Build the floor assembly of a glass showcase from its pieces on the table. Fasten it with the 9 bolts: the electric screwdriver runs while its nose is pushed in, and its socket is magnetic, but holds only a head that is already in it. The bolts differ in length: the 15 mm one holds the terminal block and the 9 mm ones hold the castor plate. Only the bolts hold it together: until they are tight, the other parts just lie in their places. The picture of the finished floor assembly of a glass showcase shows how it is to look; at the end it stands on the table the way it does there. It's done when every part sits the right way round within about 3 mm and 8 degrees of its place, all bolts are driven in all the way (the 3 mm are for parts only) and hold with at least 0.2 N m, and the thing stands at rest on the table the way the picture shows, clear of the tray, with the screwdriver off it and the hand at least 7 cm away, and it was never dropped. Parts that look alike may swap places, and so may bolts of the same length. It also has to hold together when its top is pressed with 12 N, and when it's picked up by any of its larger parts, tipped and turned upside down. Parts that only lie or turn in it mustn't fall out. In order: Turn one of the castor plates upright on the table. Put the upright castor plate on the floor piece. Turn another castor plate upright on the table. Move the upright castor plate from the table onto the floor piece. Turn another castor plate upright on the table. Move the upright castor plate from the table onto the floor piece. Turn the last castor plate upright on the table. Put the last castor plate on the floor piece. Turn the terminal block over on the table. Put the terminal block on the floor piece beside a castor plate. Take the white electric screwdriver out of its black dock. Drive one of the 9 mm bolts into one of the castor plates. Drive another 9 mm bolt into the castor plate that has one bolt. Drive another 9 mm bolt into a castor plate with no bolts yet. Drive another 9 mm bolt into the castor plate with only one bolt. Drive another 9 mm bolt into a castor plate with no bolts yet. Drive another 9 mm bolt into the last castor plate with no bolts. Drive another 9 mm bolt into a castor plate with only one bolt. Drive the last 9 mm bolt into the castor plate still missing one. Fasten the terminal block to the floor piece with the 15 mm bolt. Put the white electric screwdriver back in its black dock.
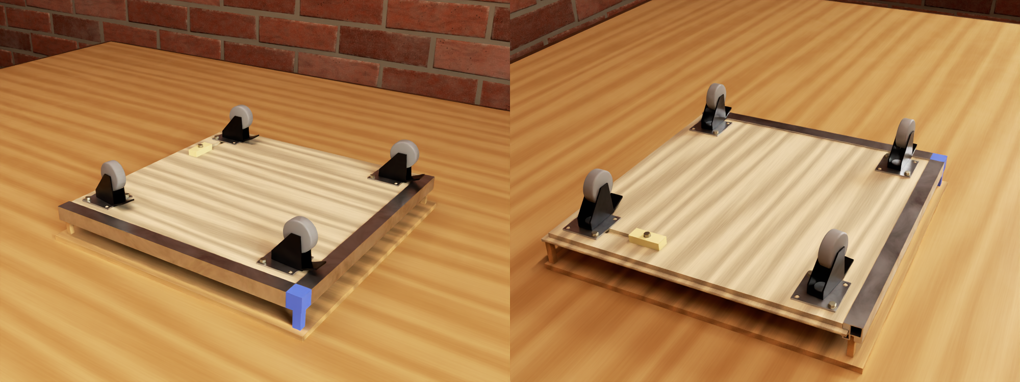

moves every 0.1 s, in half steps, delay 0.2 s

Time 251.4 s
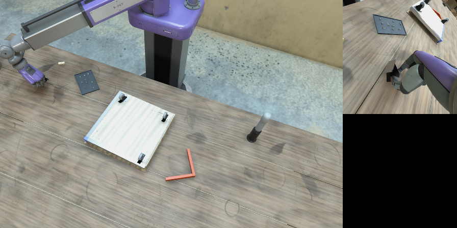C558 R346766459478597510592524469009t515526622i515567623m507532570r492529564l483531557e353705469

R502502498497470490500
R500506498497474492500
R500512498499482494500
R502518500500490498500
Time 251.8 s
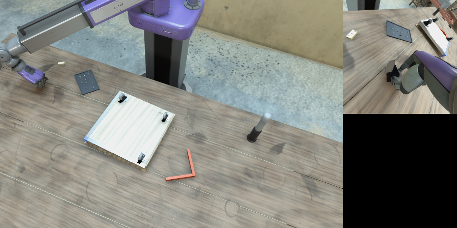C558 R346767458483599503598517491009t515526622i515567623m507532570r492529564l483531557e349707466

R500520500500496500500
R500516500
R500512500
hold
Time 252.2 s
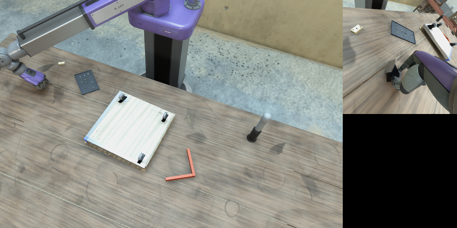C558 R346771457485599502599515496009t515526622i515567623m507532570r492529564l483531557e348711465

R502502500
hold
hold
hold
